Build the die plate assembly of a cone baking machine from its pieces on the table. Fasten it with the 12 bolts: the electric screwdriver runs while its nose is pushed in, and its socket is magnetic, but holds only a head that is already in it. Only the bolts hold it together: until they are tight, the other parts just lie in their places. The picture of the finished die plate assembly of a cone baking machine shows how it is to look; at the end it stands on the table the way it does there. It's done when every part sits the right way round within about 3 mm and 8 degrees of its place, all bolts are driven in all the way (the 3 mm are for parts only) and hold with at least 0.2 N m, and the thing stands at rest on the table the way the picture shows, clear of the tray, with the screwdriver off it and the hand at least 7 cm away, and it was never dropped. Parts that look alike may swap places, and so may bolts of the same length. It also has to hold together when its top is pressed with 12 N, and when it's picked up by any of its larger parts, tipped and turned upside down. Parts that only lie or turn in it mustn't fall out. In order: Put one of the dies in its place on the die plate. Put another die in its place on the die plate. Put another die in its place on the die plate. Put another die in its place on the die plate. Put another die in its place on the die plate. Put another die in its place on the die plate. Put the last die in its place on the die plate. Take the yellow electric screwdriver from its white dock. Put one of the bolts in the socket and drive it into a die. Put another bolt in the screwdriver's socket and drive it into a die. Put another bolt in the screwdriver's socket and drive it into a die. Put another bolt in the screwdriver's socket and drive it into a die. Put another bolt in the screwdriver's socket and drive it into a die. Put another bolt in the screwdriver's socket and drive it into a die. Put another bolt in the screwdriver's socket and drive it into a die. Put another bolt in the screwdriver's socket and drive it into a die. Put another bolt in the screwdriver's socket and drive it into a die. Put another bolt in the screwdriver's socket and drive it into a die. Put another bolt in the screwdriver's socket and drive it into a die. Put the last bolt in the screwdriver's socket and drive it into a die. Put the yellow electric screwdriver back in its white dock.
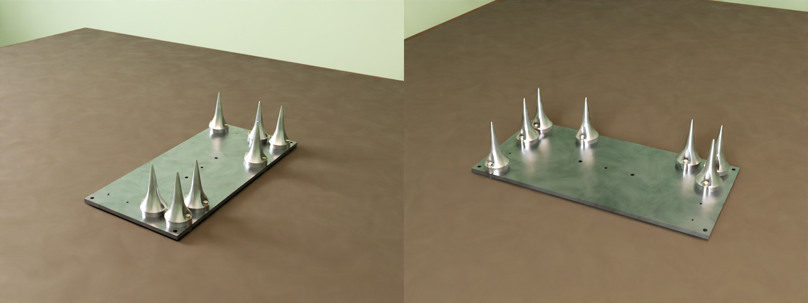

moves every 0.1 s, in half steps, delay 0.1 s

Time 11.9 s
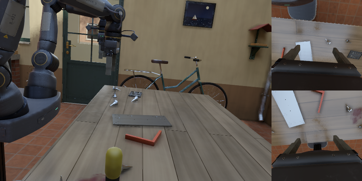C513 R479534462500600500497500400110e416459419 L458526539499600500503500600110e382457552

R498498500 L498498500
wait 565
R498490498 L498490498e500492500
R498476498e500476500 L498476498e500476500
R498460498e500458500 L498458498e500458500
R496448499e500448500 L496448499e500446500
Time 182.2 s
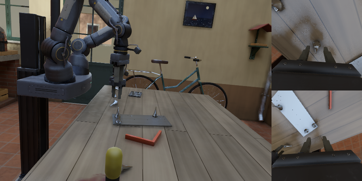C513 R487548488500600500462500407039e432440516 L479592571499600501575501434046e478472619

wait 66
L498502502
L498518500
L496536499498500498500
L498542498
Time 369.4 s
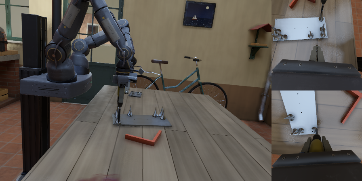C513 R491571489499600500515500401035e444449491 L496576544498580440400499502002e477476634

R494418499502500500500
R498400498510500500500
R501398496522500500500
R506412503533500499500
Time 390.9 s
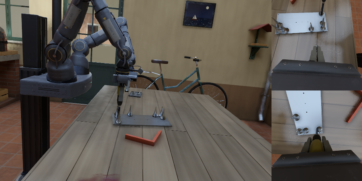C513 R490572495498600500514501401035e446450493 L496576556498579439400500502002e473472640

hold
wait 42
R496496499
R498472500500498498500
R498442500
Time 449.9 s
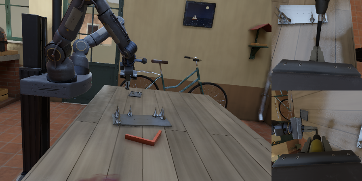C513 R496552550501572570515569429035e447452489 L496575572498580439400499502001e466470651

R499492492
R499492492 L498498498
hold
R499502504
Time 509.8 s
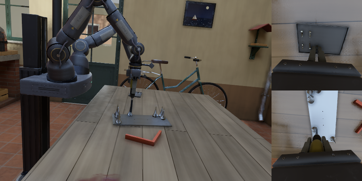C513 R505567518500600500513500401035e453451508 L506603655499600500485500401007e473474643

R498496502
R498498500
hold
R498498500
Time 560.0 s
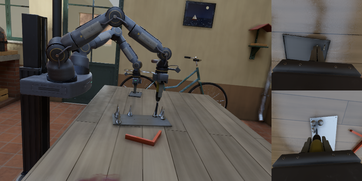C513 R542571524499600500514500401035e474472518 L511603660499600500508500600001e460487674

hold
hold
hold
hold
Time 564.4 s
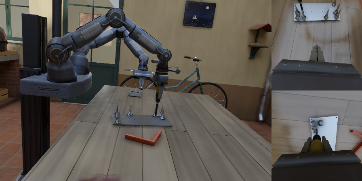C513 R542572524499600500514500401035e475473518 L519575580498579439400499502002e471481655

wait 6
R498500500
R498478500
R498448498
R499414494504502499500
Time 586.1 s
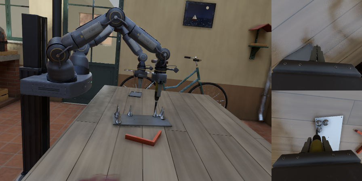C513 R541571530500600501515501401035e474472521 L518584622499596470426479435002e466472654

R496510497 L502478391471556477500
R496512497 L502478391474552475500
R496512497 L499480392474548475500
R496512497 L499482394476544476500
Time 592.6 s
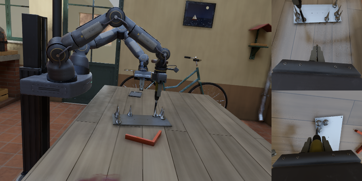C513 R541569530500600501515501401035e473471520 L520576575498580440400499502002e473483654

R493408495504502499500
R492400489516500501500
R488408484528500501500
R475426492539500498500
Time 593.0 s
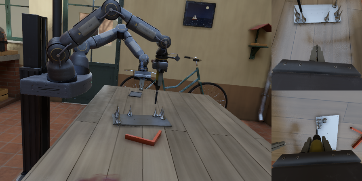C513 R540550528500599511514511402035e467462513 L519576575498580440400499502002e473483654

R460448512547500498500
R447468524553500499500
R444484529553500501500
R444494535551500498500
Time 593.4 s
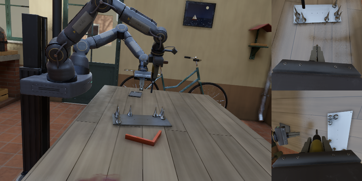C513 R530543532501589545514544411035e459457498 L519576575498580440400499502002e473483654

R446498542547500498500
R449504548541500499500
R459510552530498501500
R472516548518498501500
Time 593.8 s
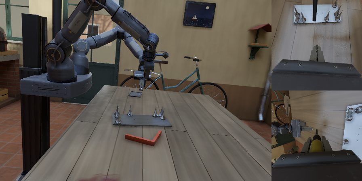C513 R521544542502573568514567427035e455457489 L519576575498580440400499502002e473483654

R488518535
R495512519502500500500
hold
hold
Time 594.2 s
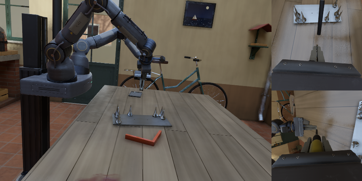C513 R519547546501571570514570430035e457459489 L519576575498580440400499502002e473483654

hold
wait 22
R499500506
R499510518
R499518528
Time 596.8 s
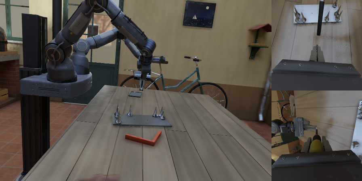C513 R519548548502571570514570430035e458459489 L519576575498580440400499502002e473483654

R498518526
R499512518
R498506510
R499506508
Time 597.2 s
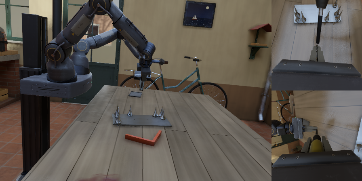C513 R520551552501571570514570430035e460461491 L519576575498580440400499502002e473483654

R497506508 L498498502
R496508512
R498508512
R498508512 L498496498
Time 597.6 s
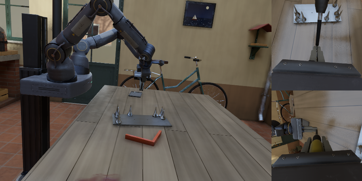C513 R520553554502571570514569430035e461462492 L519576576498580440400499502002e473483654

R498504510
hold
R497500508
R495500503
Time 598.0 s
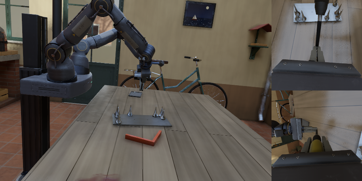C513 R520554555501571570514569429035e462462492 L519576576498580440400499502001e473483654

R496498497
R497496493
R497498493
hold
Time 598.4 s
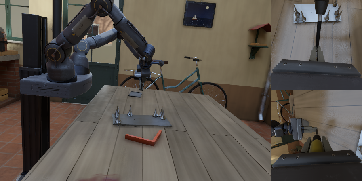C513 R520553554502571571514570430035e461462491 L519576576498580440400499502002e473483654

R498500500500500500500
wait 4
L498496498498500500500
hold
hold
hold
L498496500498500500514
L498498500498500500507
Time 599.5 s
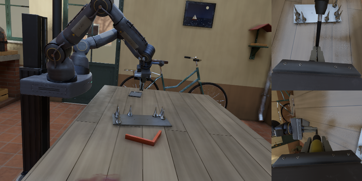C513 R520553554502570571514570430035e461462491 L519576576498580440400499502002e473483654

hold
hold
hold
hold
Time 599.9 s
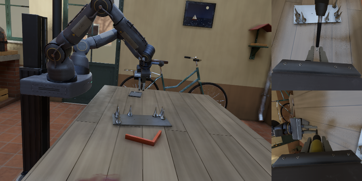C513 R520554554502571571514570430035e462462491 L519576575498579439400500502008e473483654

hold
R498486489498500500500 L496486510
R500470474496500499500 L492468523
R516460452488500500500 L490458547504494503500
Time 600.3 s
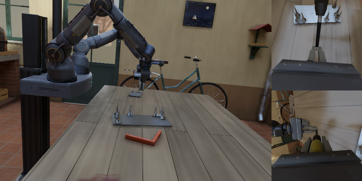C513 R520552553501571570514569429035e460460491 L519574577498579439400500502007e471481656

R536458441478500500500 L490462571509488508500e460464524
R555462438465500500500 L491478594512480514500
R564468444457500501500 L487494605515472519500
R565472448451500500500 L486504611518464523500
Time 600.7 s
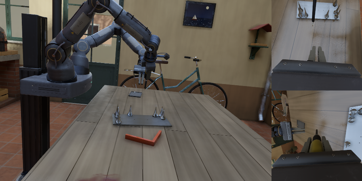C513 R528545541501583556514555418035e460458497 L517568592499583444401493491007e462473660

R560478453449500500500 L486508607522460524500
R560482457449500500500 L484508607524456524500
R562488457451502500500 L481508604525452522500e477474494
R557510459458502499500 L480510606525448520500
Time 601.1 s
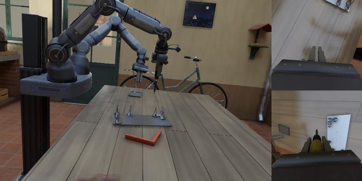C513 R541540531500597523514523404035e467463510 L514570615499590457410480460007e456466659

R546544465464500498500 L484514609527446521500
R533578475476500500500 L484514611527446519500
R518598487488500500500 L481514612528446515500
R509588495 L482512611527446510500
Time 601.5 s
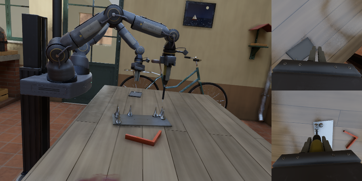C513 R551552525500600501514501401035e475474517 L511573638499597475436480426007e453462657

R502564500 L485510605525448508500e500496498
R498536502 L486526597523452506500
R498514502 L486552583519458505500
L489574557518464503500
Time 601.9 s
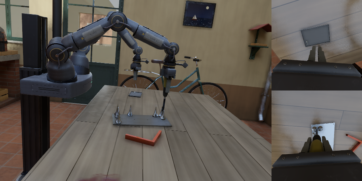C513 R551564525501600500514500401035e478477518 L508578660500600491468492406007e455463657

L493586527514470500500
L497580506510480500500e554544479
L496564497e548538478
L499538496502498498500
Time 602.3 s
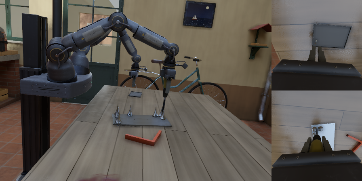C513 R552564525501600500514500401035e478478518 L507594665499600500487500401007e465471654

hold
hold
hold
L498498500
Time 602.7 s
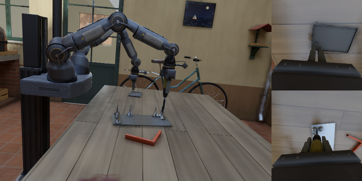C513 R552564525501600500514500401035e478477518 L507598665500600500487500401007e467473653

hold
hold
hold
hold
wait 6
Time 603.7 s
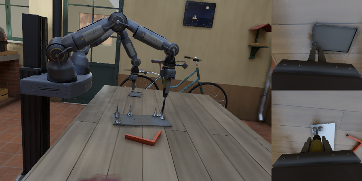C513 R552564525501600500514500401035e478477518 L507598665500600500487500401007e467473653

hold
hold
hold
hold
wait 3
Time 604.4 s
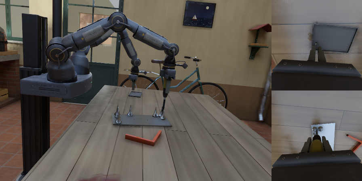C513 R552564525501600500514500401035e478477518 L507598665500600500487500401007e467473653

hold
hold
hold
hold
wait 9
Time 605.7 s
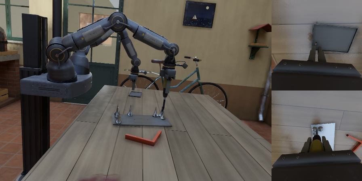C513 R552564525501600500514500401035e478477518 L507598665500600500487500401007e467473653

hold
hold
hold
hold
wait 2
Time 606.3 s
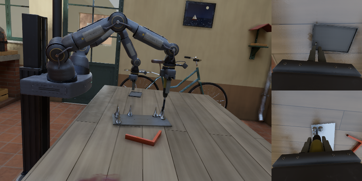C513 R552564525501600500514500401035e478477518 L507598665500600500487500401007e467473653

hold
hold
hold
hold
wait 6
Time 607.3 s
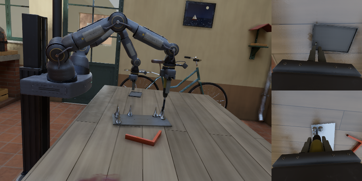C513 R552564525501600500514500401035e478477518 L507598665500600500487500401007e467473653

hold
hold
hold
hold
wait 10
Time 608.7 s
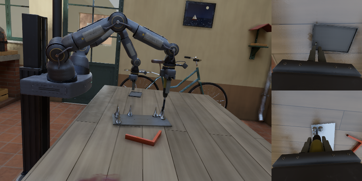C513 R552564525501600500514500401035e478477518 L507598665500600500487500401007e467473653

hold
hold
hold
hold
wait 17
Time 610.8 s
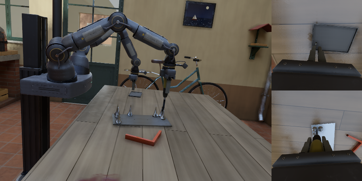C513 R552564525501600500514500401035e478477518 L507598665500600500487500401007e467473653

hold
hold
hold
hold
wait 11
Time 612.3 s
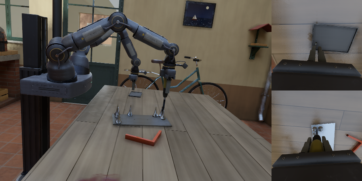C513 R552564525501600500514500401035e478477518 L507598665500600500487500401007e467473653

hold
hold
hold
hold
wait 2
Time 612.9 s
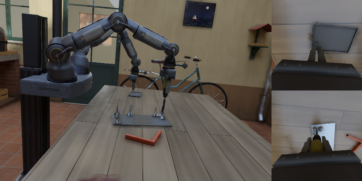C513 R552564525501600500514500401035e478477518 L507598665500600500487500401007e467473653

hold
hold
hold
hold
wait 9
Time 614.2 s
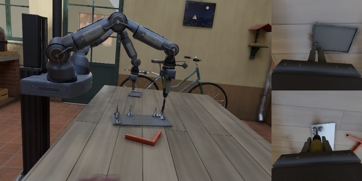C513 R552564525501600500514500401035e478477518 L507598665500600500487500401007e467473653

hold
hold
hold
hold
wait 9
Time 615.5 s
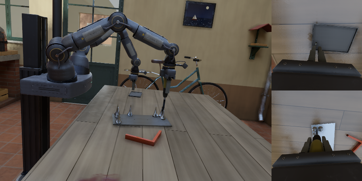C513 R552564525501600500514500401035e478477518 L507598665500600500487500401007e467473653

hold
hold
hold
hold
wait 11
